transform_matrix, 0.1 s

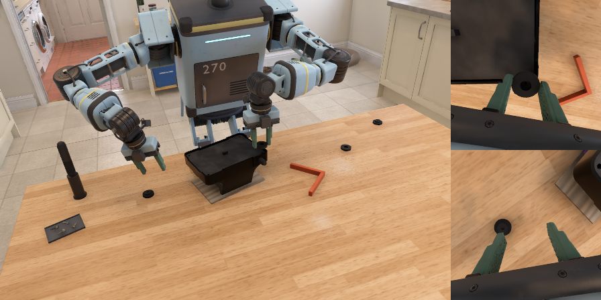R 375 -364 875, -10 25 -96, 36 91 20, 62. L 437 8 922, 1 -1 -100, 1 100 -1, 39. Base. Camera 1404 -366 1550, -82 21 -53, 29 95 -7
right matrix: -0.926 0.364 -0.100 0.375 0.330 0.909 0.254 -0.364 0.184 0.203 -0.962 0.875; gripper: 0.062
left matrix: -1.000 0.006 0.009 0.437 0.006 1.000 -0.012 0.008 -0.009 -0.012 -1.000 0.922; gripper: 0.039
base: 0.000 0.000 0.000

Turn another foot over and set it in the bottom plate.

right matrix: -0.937 0.346 -0.037 0.362 0.341 0.934 0.102 -0.392 0.070 0.083 -0.994 0.848
left matrix: -1.000 0.004 0.006 0.437 0.004 1.000 0.002 0.008 -0.006 0.002 -1.000 0.911; gripper: 0.000
